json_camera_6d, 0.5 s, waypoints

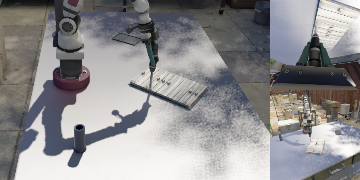R 86 -126 1557, 24 88 42, 42 -48 77, 31. Camera 925, 7 -83 -56
{"arm": {"position": [0.086, -0.126, 1.557], "rotation": [-0.873, 0.010, 0.487, 0.423, -0.483, 0.767], "gripper": 0.031}}

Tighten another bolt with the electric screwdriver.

{"arm": {"position": [0.085, -0.120, 1.562], "rotation": [-0.873, 0.010, 0.488, 0.423, -0.484, 0.766], "gripper": 0.000}}
